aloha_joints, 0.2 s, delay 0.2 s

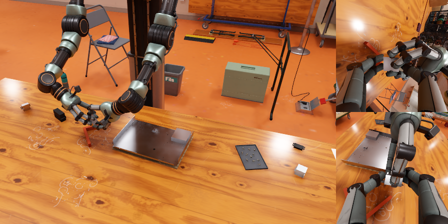R joints 22 -5 45 54 -74 -31, 499 2 152, 0 82 -57, 97 14 20, 27, tips 0 -23 146, 12 17 145, -12 25 147. L joints 25 -4 41 54 -74 73, 503 6 148, -1 -82 -58, 4 -58 82, 29, tips 0 22 145, 12 -23 146, -12 -23 146. Torso joints 932. Base. Camera 1276 589 827, -78 -25 -57, -32 95 2
[0.428, -0.069, 0.711, 0.948, -1.294, 1.279, 0.23, 0.000, 0.022, 0.145, 0.012, -0.023, 0.146, -0.012, -0.023, 0.146, 0.388, -0.084, 0.784, 0.935, -1.297, -0.549, 0.21, 0.000, -0.023, 0.146, 0.012, 0.017, 0.145, -0.012, 0.025, 0.147, 0.932, 0.000, 0.000, 0.000]

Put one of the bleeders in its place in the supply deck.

[0.427, -0.068, 0.712, 0.948, -1.295, 1.280, 0.11, 0.000, 0.008, 0.140, 0.012, -0.011, 0.142, -0.012, -0.010, 0.143, 0.388, -0.084, 0.783, 0.936, -1.297, -0.549, 0.39, 0.000, -0.035, 0.146, 0.012, 0.032, 0.147, -0.012, 0.033, 0.147, 0.932, 0.000, 0.000, 0.000]
